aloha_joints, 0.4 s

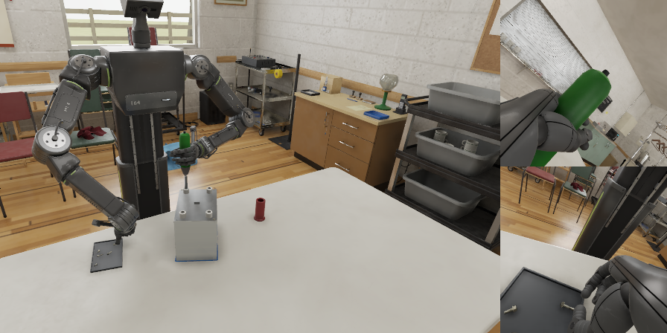R joints 54 34 -105 70 -79 75 63, 335 -222 23, -10 -21 -97, -90 43 0, 4, tips 15 27 90, 15 51 92, 5 37 62, -8 34 56, -18 32 50. L joints 10 44 -62 123 76 22 34, 363 -18 334, 8 -99 10, -97 -10 -23, 0, tips 14 -45 102, 17 -65 105, 4 -38 104, -10 -50 102, -23 -51 91. Torso joints 856. Base. Camera 1340 -369 791, -74 51 -44, 54 84 5
[0.174, 0.766, -1.074, 2.148, 1.324, 0.392, 0.594, 0.00, 0.014, -0.045, 0.102, 0.017, -0.065, 0.105, 0.004, -0.038, 0.104, -0.010, -0.050, 0.102, -0.023, -0.051, 0.091, 0.948, 0.586, -1.838, 1.223, -1.371, 1.317, 1.095, 0.05, 0.015, 0.027, 0.090, 0.015, 0.051, 0.092, 0.005, 0.037, 0.062, -0.008, 0.034, 0.056, -0.018, 0.032, 0.050, 0.856, 0.000, 0.000, 0.000]

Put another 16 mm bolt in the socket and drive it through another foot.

[0.185, 0.768, -1.089, 2.136, 1.299, 0.406, 0.625, 0.00, 0.013, -0.071, 0.087, 0.017, -0.057, 0.105, 0.005, -0.026, 0.098, -0.010, -0.050, 0.102, -0.023, -0.050, 0.091, 0.948, 0.585, -1.838, 1.221, -1.371, 1.319, 1.095, 0.05, 0.015, 0.027, 0.090, 0.015, 0.051, 0.092, 0.005, 0.037, 0.062, -0.008, 0.034, 0.056, -0.017, 0.032, 0.050, 0.856, 0.000, 0.000, 0.000]
